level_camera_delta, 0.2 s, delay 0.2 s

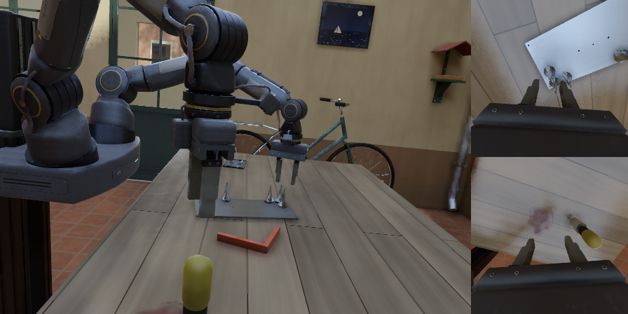R -34 180 474, -1 100 0, 35 1 -94, 58. L 191 315 1077, 1 100 0, -93 1 36, 39. Base. Camera 415, 2 23 97, 100 -9 0

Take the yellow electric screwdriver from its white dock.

R511502410499521500500 L500500500 B500500500
